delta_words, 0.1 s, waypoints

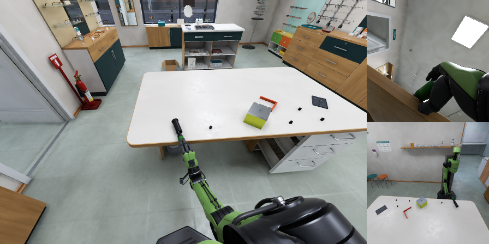R -4 630 450, -28 -2 96, -11 -99 -5, 62, tips 15 9 124, 23 86 125, 6 86 125, -10 40 66. Base. Head -20 45. Camera 1406, 0 71 71, 100 0 0

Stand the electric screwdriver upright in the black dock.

R right 1 near 1 tipaway 0 close 11t500505500i500493500m500494500r500500501 B500500499 E496502
